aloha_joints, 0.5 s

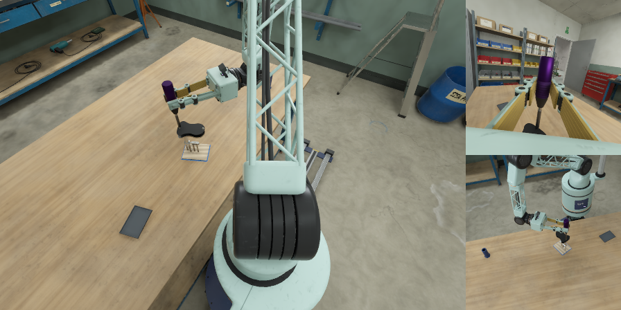R joints 58 54 121 61 92 4, 531 -249 312, 49 87 -1, 87 -49 0, 35. Torso joints 166. Base. Camera 19 149 825, 31 -49 -82, -84 -54 0
[1.019, 0.941, 2.114, 1.068, 1.599, 0.072, 0.20, 0.166, 0.000, 0.000, 0.000]

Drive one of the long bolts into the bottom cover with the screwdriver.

[1.018, 0.936, 2.117, 1.069, 1.601, 0.073, 0.14, 0.166, 0.000, 0.000, 0.000]
